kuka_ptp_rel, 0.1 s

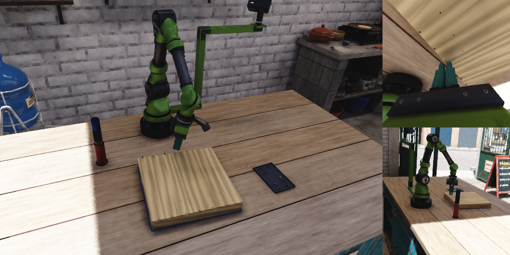R joints -13 7 -5 133 -26 54 122, 261 2 83, -10 -17 -98, 86 -51 0, 6. Camera 1088 -319 751, -76 35 -55, 39 92 5

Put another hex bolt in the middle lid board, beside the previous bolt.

PTP_REL {A1 0.00, A2 -0.07, A3 -0.01, A4 0.19, A5 0.01, A6 -0.13, A7 0.07}
GRIP(0.1)
